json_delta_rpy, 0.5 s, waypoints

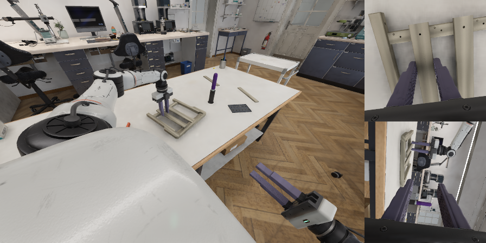R 451 82 899, 0 100 -1, 0 1 100, 46. L 398 677 805, 0 0 -100, 97 23 0, 33. Base. Head 55 42. Camera 118 69 1316, 43 61 -67, 82 -57 0

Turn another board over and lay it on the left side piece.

{"right": {"position": {"x": 0.1, "y": -0.1, "z": 0.0}, "rotation": {"roll": 0.1, "pitch": 0.0, "yaw": 0.0}}, "left": {"position": {"x": 0.5, "y": -0.4, "z": -5.5}, "grip": 0.21}}
